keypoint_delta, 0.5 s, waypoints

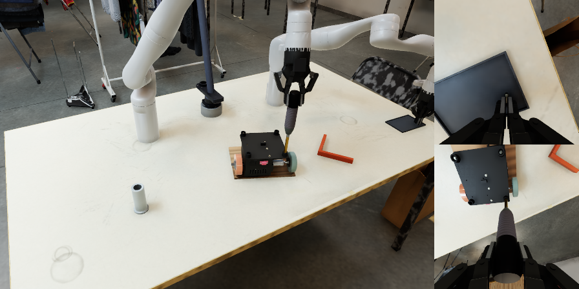R 241 473 899, 0 94 -34, 100 -1 -2, 33. L 908 759 1253, 0 100 0, 100 0 3, 2. Camera 787, 1 59 81, 100 -1 0

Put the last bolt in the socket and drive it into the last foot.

R499502502512500500492500500 L500500500495500500504500500
